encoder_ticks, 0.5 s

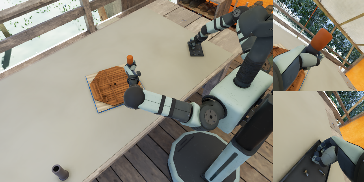R joints 126 32 11 94 31 11 1, 562 -403 1, 0 0 -100, 81 -59 0, 0, tips 15 32 91, 16 47 92, 6 37 62, -8 34 55. L joints 124 39 8 110 -61 21 8, 576 148 204, 32 -95 3, -95 -32 -1, 0, tips 30 -55 86, 17 -31 59, 5 -30 58, -8 -27 53. Torso joints 601. Base. Camera -72 676 994, 48 -39 -79, -66 -75 -4
3486,2416,2171,3121,2402,2173,2055,0,15,32,91,16,47,92,6,37,62,-8,34,55,3454,2492,2140,3294,1357,2290,2143,0,30,-55,86,17,-31,59,5,-30,58,-8,-27,53,601,0,0,2048

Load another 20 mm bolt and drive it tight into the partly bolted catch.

3483,2417,2171,3121,2401,2174,2055,0,15,36,88,16,42,90,6,37,61,-8,34,54,3457,2491,2139,3295,1360,2290,2144,1,28,-58,83,19,-39,47,5,-39,46,-8,-38,44,601,0,0,2048
